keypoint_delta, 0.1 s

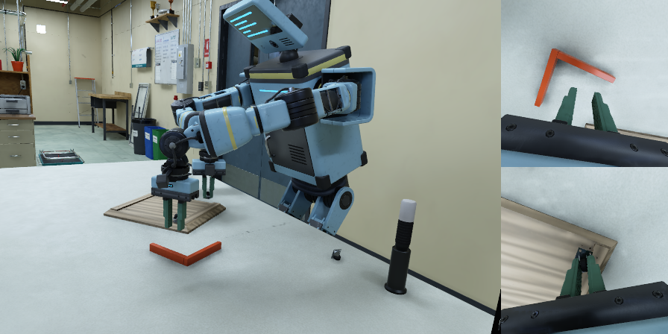R -127 360 1224, 1 100 1, 98 -1 22, 11. L -172 342 879, 1 100 0, -93 0 37, 26. Base. Camera 419, 1 20 98, 100 -6 0

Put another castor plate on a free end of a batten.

R501515501510500503489500498 L500500500 B500500500
